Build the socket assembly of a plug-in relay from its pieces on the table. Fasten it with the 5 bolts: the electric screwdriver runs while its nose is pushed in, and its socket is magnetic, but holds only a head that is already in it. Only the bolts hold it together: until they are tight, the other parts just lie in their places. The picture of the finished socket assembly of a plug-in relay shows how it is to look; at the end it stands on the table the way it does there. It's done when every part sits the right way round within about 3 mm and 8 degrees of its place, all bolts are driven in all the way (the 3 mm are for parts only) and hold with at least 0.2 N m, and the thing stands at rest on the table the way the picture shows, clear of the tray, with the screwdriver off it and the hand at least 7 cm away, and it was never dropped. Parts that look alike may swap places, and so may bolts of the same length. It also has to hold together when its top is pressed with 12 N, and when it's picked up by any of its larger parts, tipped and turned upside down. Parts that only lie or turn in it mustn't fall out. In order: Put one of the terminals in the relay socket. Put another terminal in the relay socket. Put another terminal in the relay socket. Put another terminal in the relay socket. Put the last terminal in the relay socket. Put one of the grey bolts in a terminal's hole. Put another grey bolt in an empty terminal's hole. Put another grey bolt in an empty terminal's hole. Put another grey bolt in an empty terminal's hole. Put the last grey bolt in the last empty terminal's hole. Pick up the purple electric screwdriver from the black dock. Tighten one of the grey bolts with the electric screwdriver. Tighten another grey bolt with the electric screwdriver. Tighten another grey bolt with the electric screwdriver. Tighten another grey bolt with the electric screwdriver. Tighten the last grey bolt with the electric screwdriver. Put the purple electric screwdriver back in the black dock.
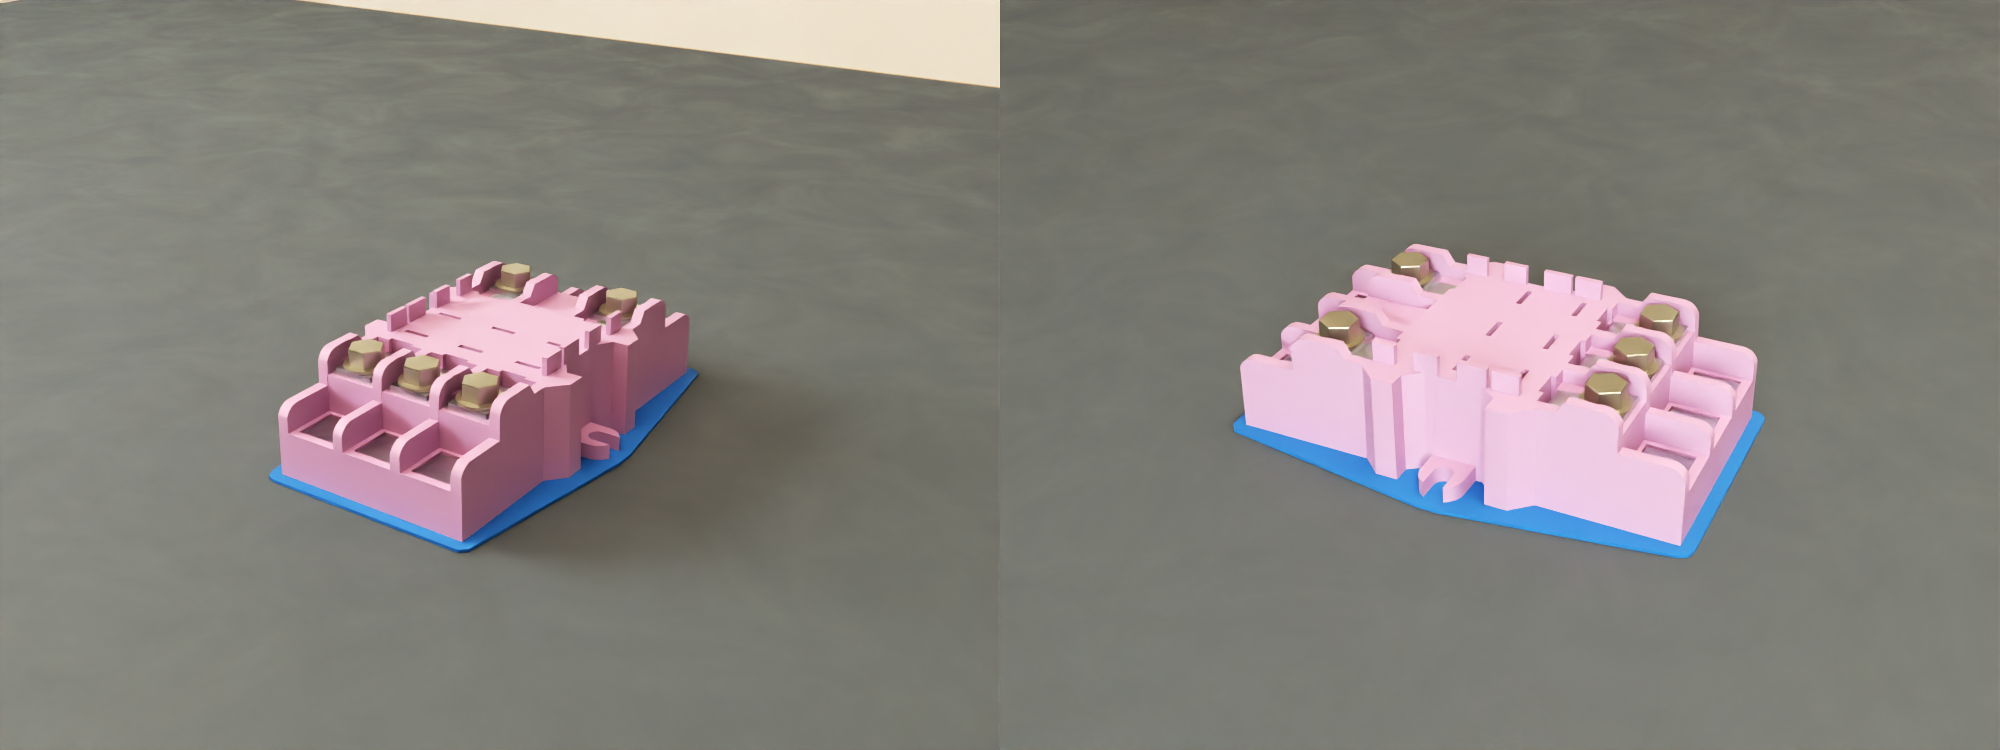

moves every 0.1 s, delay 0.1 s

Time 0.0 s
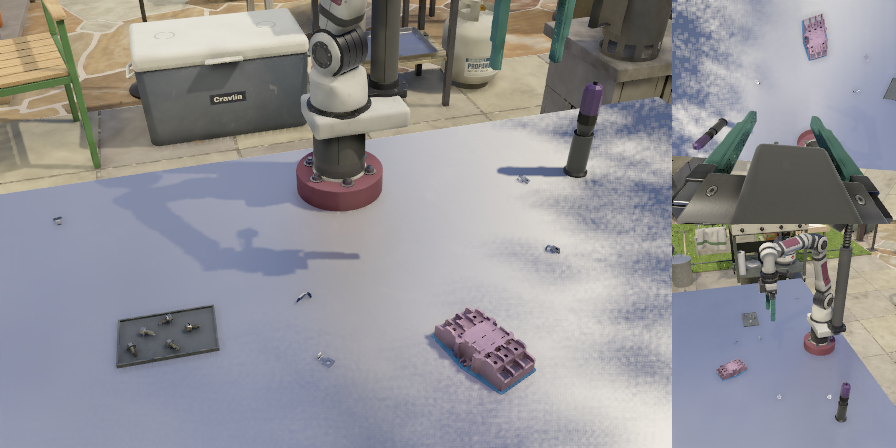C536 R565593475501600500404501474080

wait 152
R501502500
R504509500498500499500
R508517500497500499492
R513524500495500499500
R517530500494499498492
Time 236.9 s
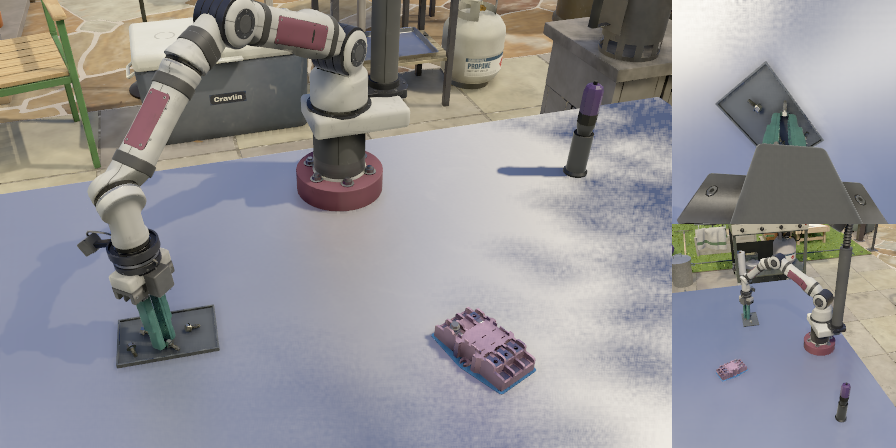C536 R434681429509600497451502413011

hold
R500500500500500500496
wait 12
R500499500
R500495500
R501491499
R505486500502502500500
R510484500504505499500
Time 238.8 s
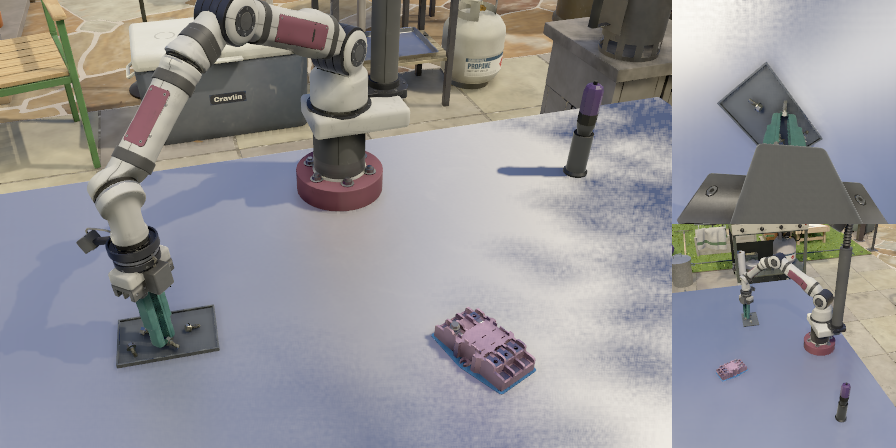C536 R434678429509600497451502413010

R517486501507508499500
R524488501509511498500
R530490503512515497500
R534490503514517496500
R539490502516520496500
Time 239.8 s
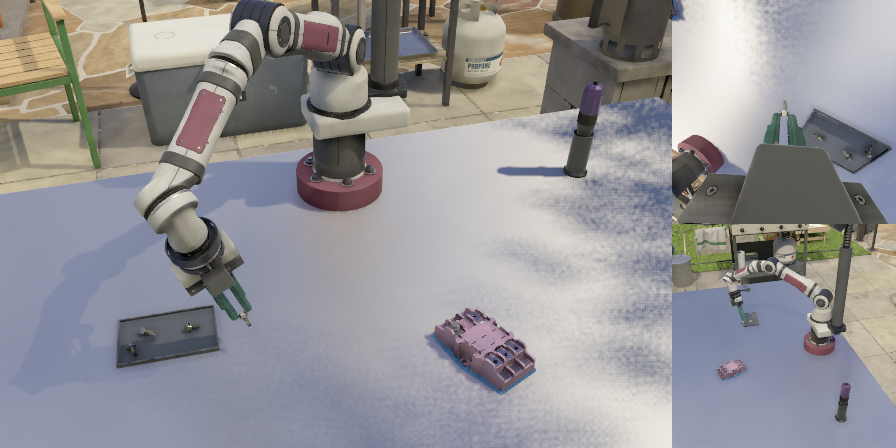C536 R466666430525592531415536461010

R563489503525532493500
R565490502526533493500
R566493502526534493500
R566494502526534493500
R565497503525533493500
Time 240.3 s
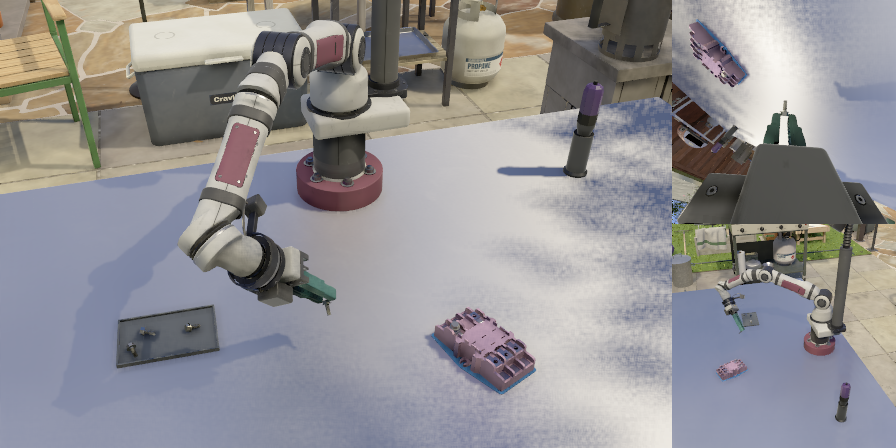C536 R498661432554571544416545530010

R562498503524532493500
R557500503523530494500
R553500503521528495500
R548500503519526495500
R544501503517524496500
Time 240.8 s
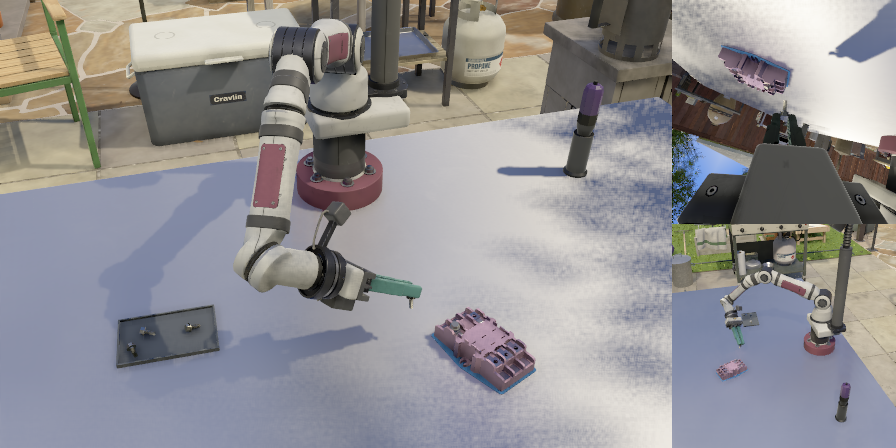C536 R529660434581548533450527582010

R539501502516521496500
R534502502514518497500
R527505501511515498500
R521509500508512498500
R513512499505508498500
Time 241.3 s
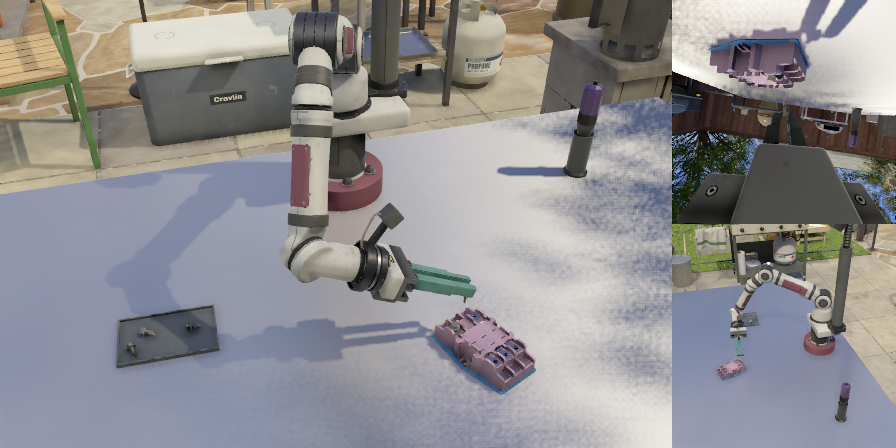C536 R548661435592538514482505598010

R506512499503504499500
R502510500
R500508500
R500505500
hold
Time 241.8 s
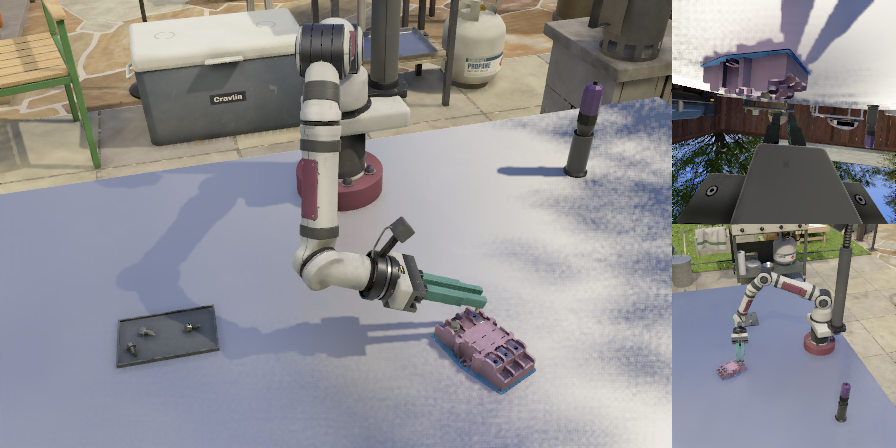C536 R551667435593535510490500599010

hold
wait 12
R499500499
R498500499
hold
R499501500
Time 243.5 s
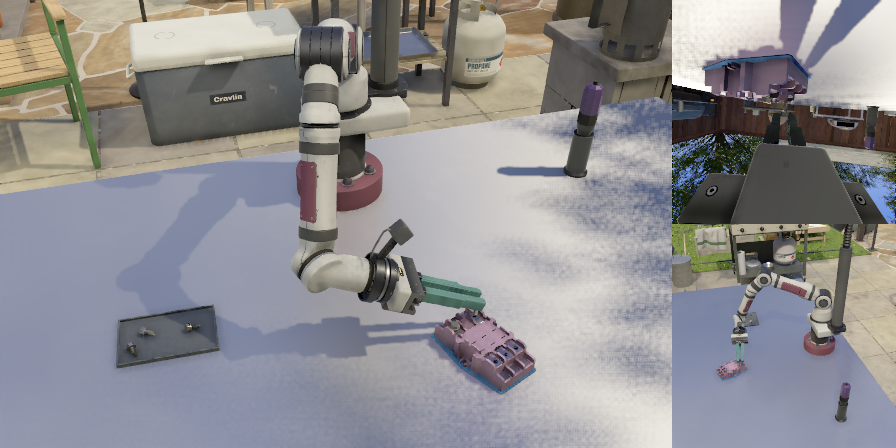C536 R551667435593535510490500599010

R499501500
hold
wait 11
R500500500501500501500
R500501500502500501500
R500502500
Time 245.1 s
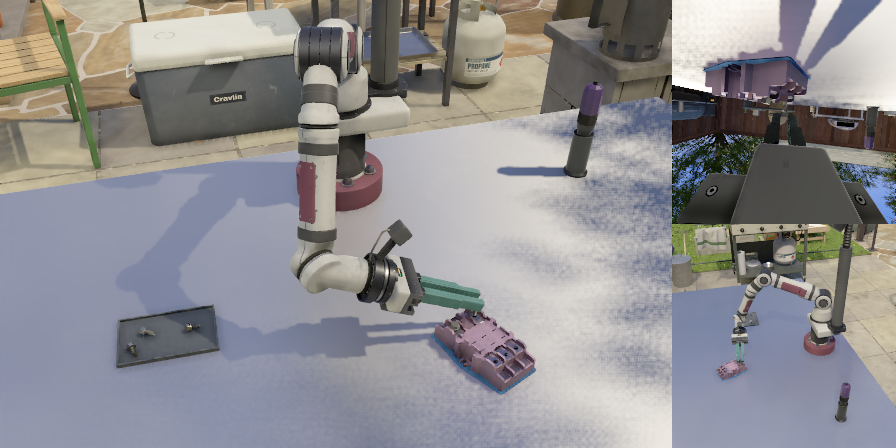C536 R550667435593536510490500599010

R500502500
R500502500
R500502500
R500503500
R500503500499500499500
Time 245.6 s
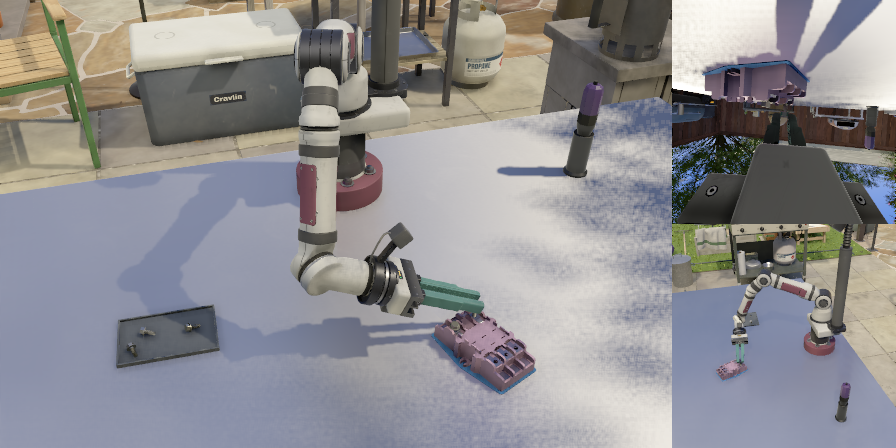C536 R550668435593536510490498599010

R500503500
R500503500499500499500
R500503500
R500502500
R500502500
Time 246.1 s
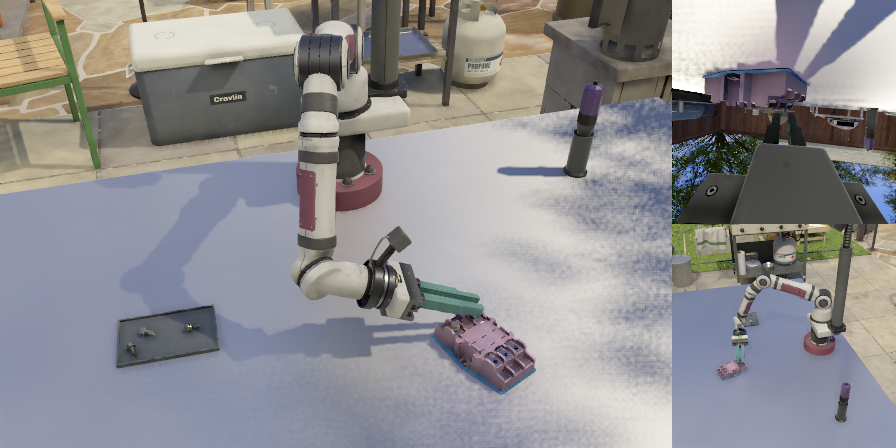C536 R550670435593535510489500599010

hold
hold
R500500499500500500515
R500500500500500500507
R500500500
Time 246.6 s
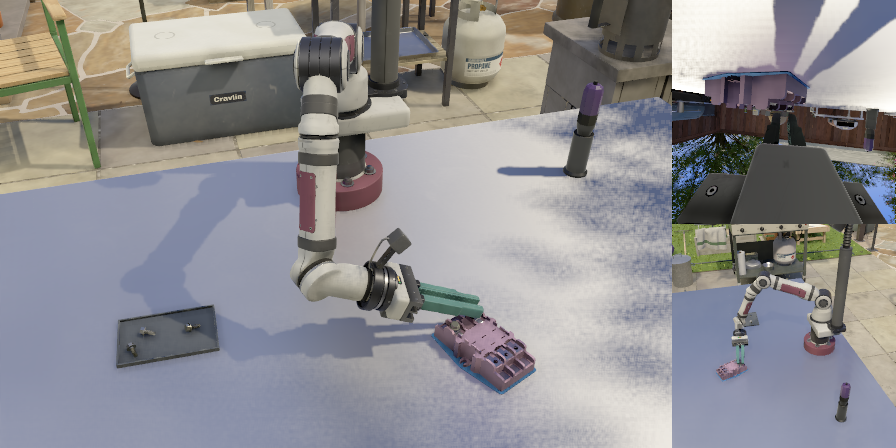C536 R550671435593535510489500599014

hold
hold
hold
hold
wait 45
R500497500
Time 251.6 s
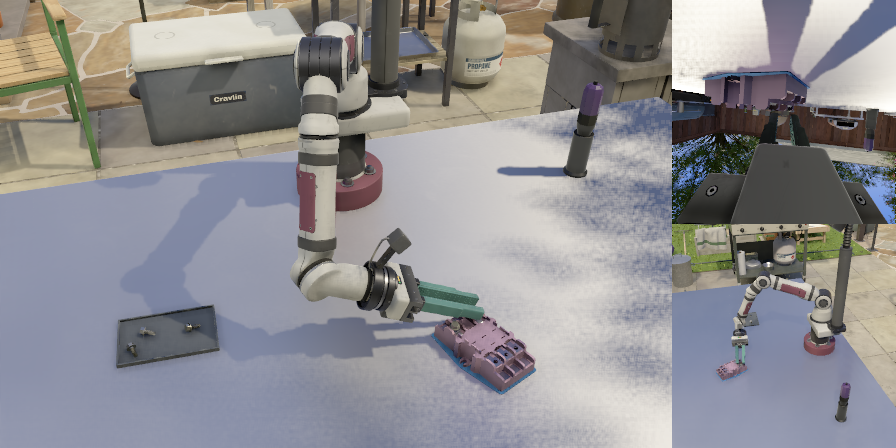C536 R550671435593535510490500599017

R499493501
R495489501498498501500
R491488501497496501500
R484490500496493502500
R478494498494491503500
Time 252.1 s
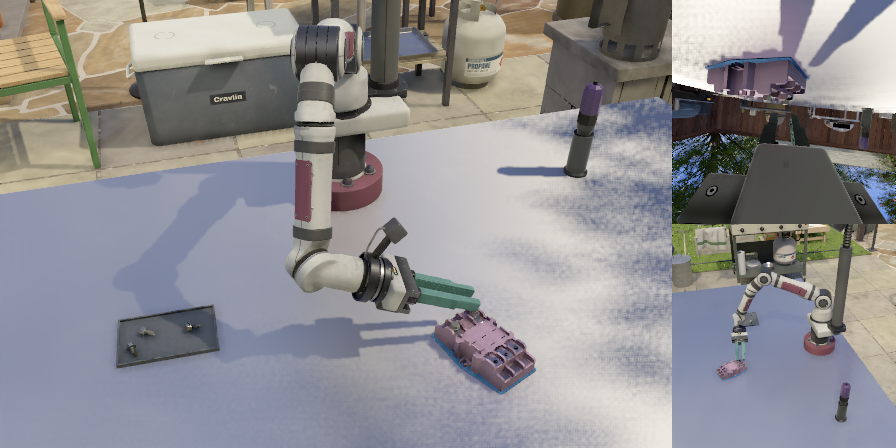C536 R548666435592537512486503599017

R472496497492488504500
R468496497491486505500
R463496497489484506500
R459496497488482506500
R453497499487479507500
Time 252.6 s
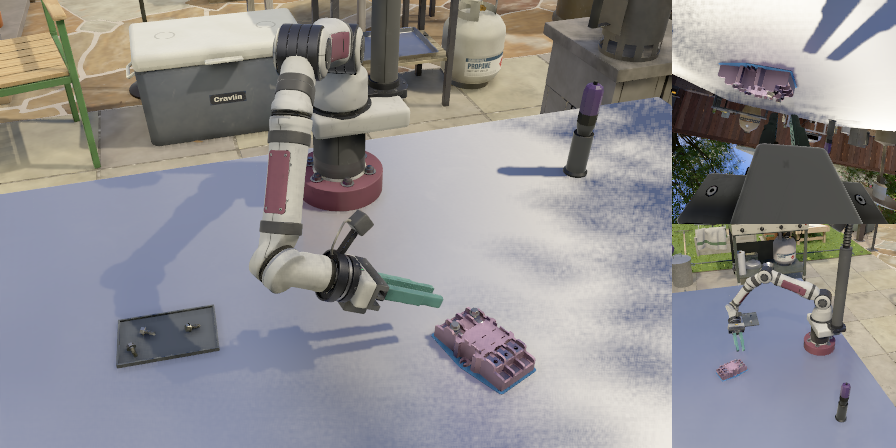C536 R532664433584547526463516592017

R449497500486477508500
R445498499484476508500
R441499497483475509500
R440500497483474509500
R439500497483473510500
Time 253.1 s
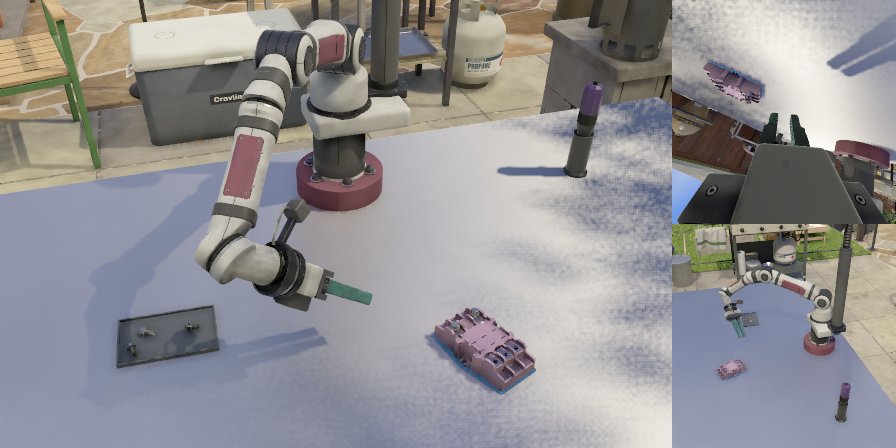C536 R501662432560568541425531558017

R438502497482472510500
R435503497481471510500
R434505497482471511500
R434506496482472511500
R437507496482473510500
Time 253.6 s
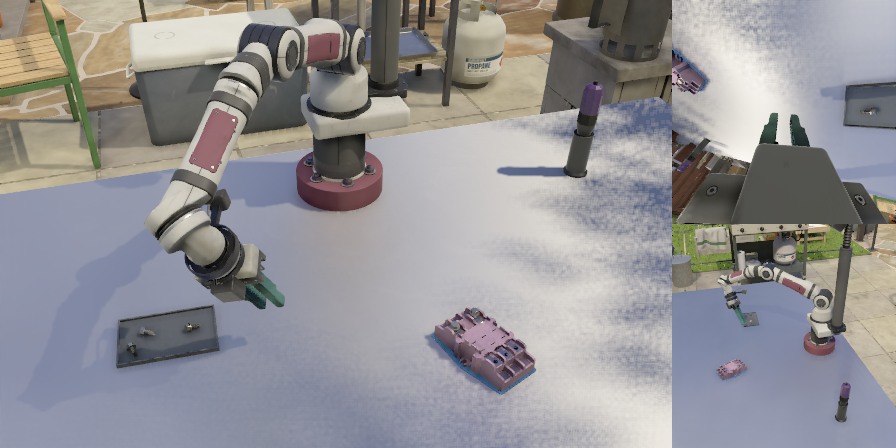C536 R472664431531587539405528512017

R440508497483474510500
R443507496484475510500
R447507495484477509500
R452507496485479508500
R456507497487481508500
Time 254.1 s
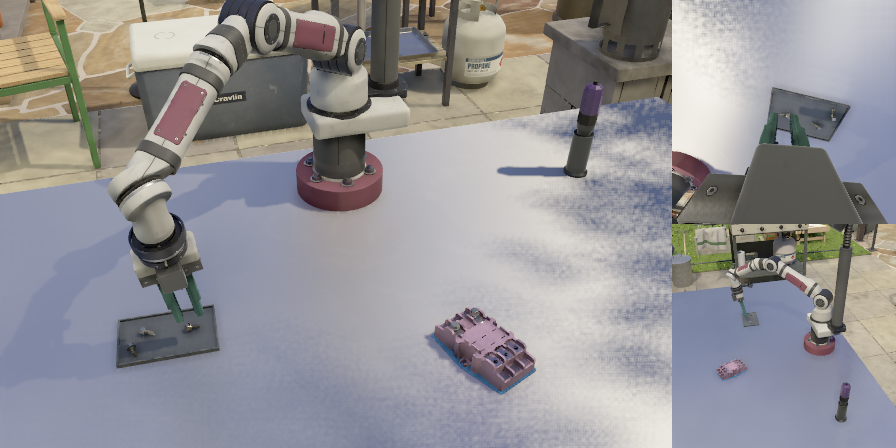C536 R443667429505598519407511465017

R461507497488483507500
R466507497489485506500
R471507498491487505500
R475507499493489505500
R482509500494492503500
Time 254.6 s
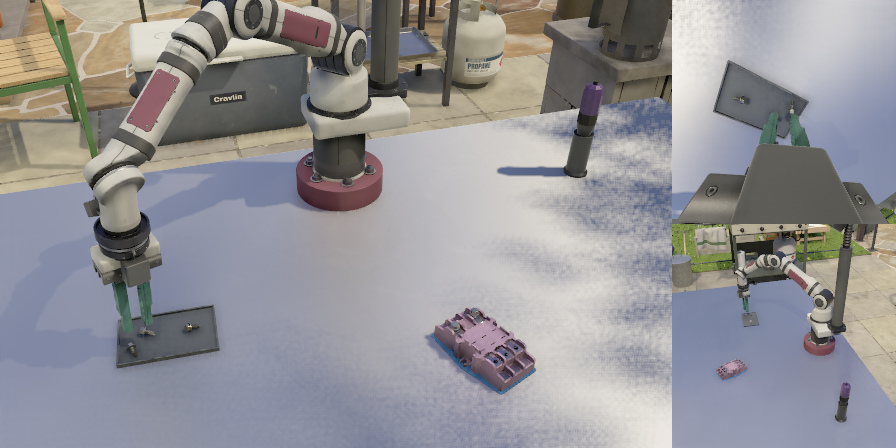C536 R425671428493600501420495441017

R488510500496495502500
R494509500
R498507501499499501500
hold
hold
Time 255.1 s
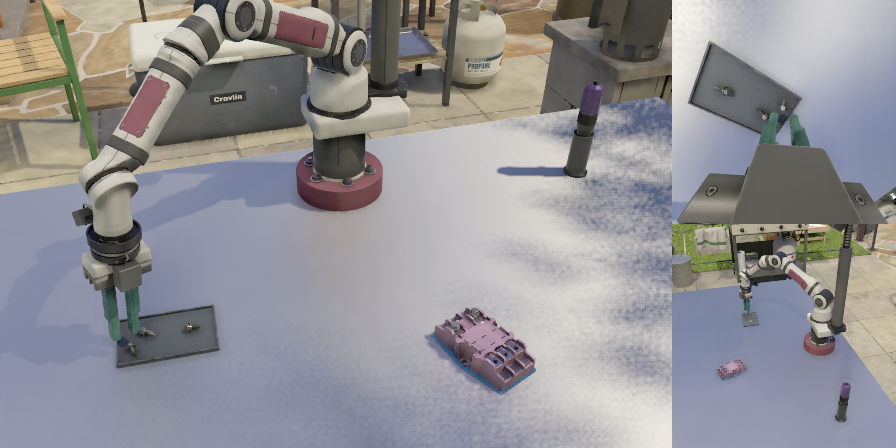C536 R421675428490599495424490436017

hold
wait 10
R500502500500501500500
R500506499501502500500
R501508499501502500500
R501508500500502501500
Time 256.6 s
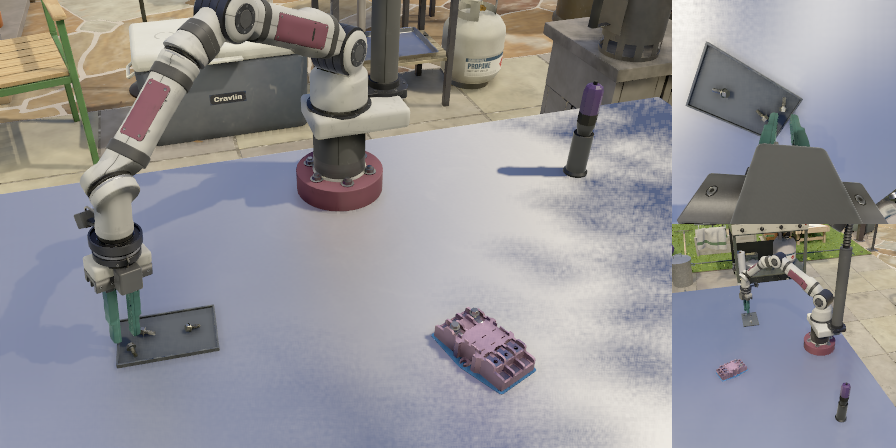C536 R421677428490599496423490437017

R500507500
R500506500
R500505500
R500505500500500500493
hold
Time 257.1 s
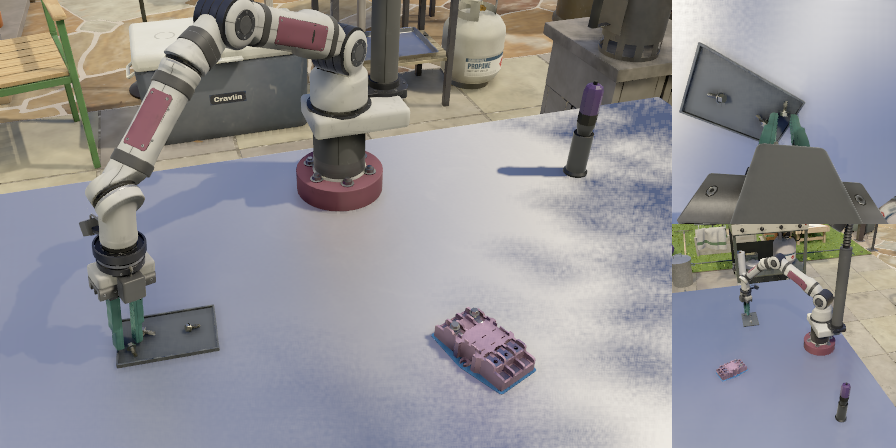C536 R421680428490599496422489438017

R500501500500500500493
R500500500500500500496
hold
R500500500500500500496
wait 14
R500499500
R500495500
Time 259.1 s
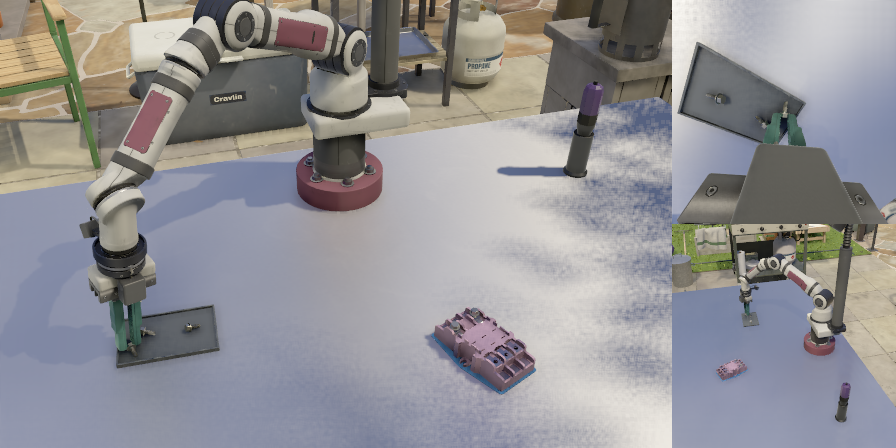C536 R421681428490599496422490438010

R501490500500500499500
R504486500500502498500
R509484500500504497500
R515486500500506495500
R521489499501509494500
